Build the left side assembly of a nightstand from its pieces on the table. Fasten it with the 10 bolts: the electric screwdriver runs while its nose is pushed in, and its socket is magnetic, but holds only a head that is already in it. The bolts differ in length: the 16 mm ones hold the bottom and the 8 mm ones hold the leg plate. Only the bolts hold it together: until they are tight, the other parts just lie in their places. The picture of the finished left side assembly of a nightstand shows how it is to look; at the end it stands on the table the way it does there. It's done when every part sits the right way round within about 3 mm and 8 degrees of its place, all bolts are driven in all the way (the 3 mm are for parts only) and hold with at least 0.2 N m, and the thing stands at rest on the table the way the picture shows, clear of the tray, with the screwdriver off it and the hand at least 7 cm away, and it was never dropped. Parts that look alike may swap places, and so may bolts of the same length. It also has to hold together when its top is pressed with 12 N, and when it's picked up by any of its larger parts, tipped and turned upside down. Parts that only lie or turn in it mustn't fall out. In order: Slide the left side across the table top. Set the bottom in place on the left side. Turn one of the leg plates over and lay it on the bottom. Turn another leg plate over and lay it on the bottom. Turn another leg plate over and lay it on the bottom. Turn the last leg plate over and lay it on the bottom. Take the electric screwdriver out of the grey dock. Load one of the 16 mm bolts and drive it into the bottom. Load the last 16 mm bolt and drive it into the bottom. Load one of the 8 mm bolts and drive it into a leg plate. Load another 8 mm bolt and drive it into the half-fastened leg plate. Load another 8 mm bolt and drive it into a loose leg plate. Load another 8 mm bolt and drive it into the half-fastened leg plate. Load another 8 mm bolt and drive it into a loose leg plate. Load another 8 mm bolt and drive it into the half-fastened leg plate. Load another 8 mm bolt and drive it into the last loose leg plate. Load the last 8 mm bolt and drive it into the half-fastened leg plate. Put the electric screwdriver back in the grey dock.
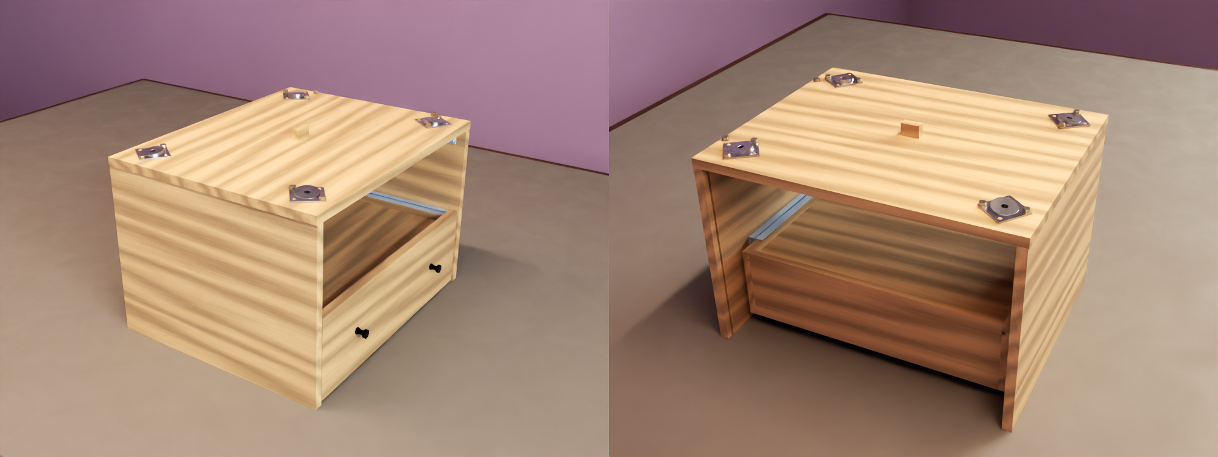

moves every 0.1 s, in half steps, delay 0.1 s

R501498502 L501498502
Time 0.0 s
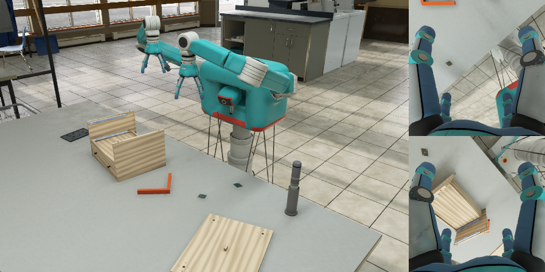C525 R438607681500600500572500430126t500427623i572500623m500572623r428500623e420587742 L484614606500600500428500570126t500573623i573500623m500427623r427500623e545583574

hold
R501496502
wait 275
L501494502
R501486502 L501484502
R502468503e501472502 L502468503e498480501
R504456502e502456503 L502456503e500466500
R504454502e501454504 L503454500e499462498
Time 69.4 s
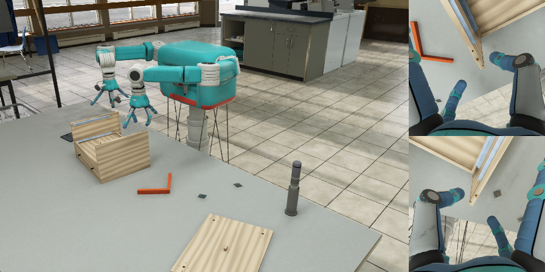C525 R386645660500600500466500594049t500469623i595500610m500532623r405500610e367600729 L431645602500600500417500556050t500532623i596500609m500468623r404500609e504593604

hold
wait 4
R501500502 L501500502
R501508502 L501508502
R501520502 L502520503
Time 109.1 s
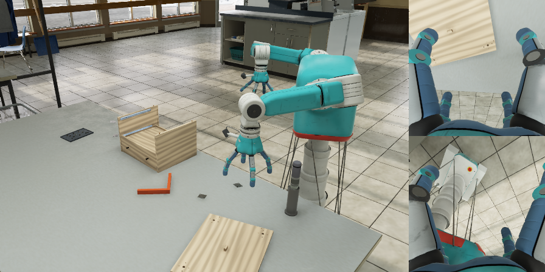C525 R563639669499600500548500588122t500432623i596500609m500568623r404500609e577597741 L535639486500600499487501599126t500570623i569500623m500430623r431500623e604578501

R495498489 L515500486500498500500 B555505553
R502496498500500500500 L492496498500500500500 B548506541
R508496510500506500500 L464494510500506500500 B537507522
R509496520500512500500 L431498519500512500500 B524508504
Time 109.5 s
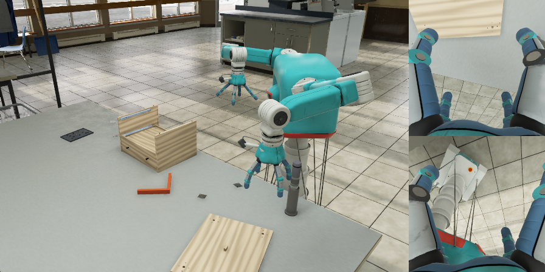C525 R536639659500600500529500596122t500432623i596500609m500568623r404500609e534597731 L546639474500600499467501594126t500570623i569500623m500430623r431500623e612577505

R512496527500516500500 L416498526500514500500
R516496527500514502500 L425494528500514500500
R511496519500508502500 L459496519
R502496500500500500500 L500498500500500502500
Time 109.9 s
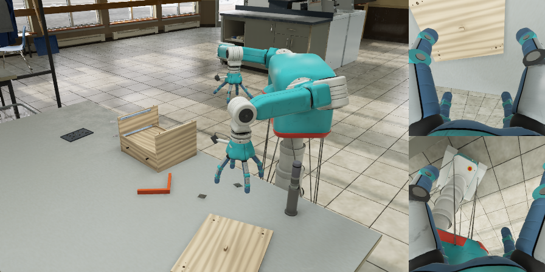C525 R535639665499600500539500592122t500432623i596500609m500568623r404500609e528597736 L525639480501600500478501597126t500570623i569500623m500430623r431500623e594580503

R498498492 L517498491
R500498494500498500500 L516496495
L508496498500498500500
hold
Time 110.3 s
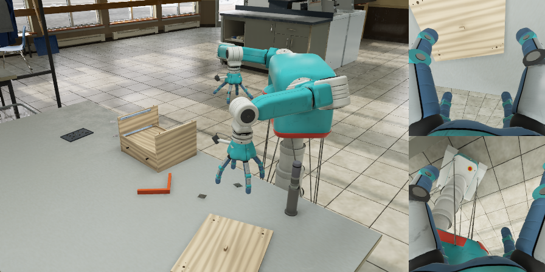C525 R534639665500600500538500592122t500432623i596500609m500568623r404500609e528597736 L526639479500600500477500597126t500570623i569500623m500430623r431500623e595580503

hold
hold
R502498500 B500500500
hold
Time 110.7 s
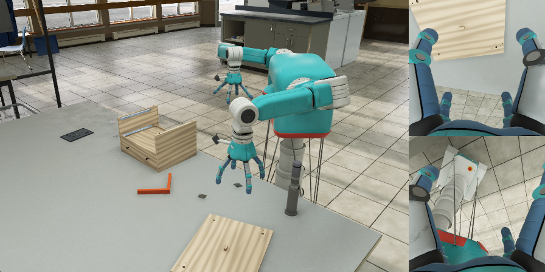C525 R534639664500600500538500592122t500432623i596500609m500568623r404500609e528597736 L527639479500600500476500597126t500570623i569500623m500430623r431500623e595580503

hold
L502498500
hold
hold
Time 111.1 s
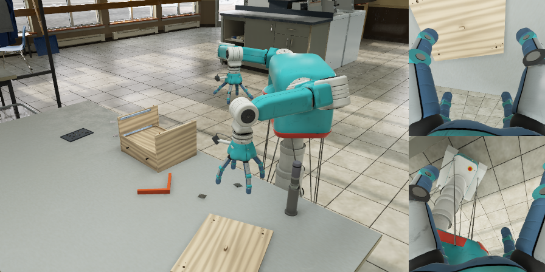C525 R534639664500600500538500592122t500432623i596500609m500568623r404500609e529597736 L527639479500600500476500597126t500570623i569500623m500430623r431500623e595580503

Lt500497500i498500500m500502500r502500500
L500500498500498500500t500495501i494500502m500506502r506500502
L500506498500494500500t500490502i486500503m500514503r514500503
L498514498500486500500t500482503i472500503m500528503r528500503
